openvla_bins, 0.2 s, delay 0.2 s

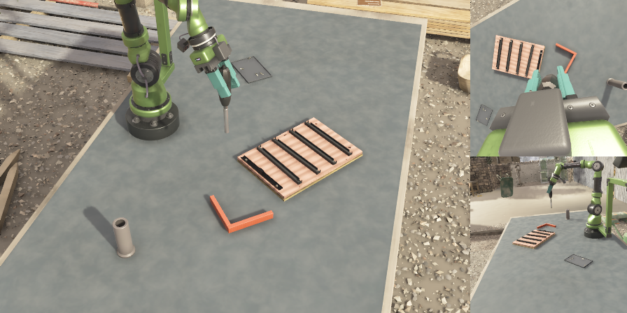R -16 -170 1477, 44 80 40, -50 59 -64, 34. Camera 1203, -2 -75 -66

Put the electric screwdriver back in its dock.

96 143 114 128 135 135 0
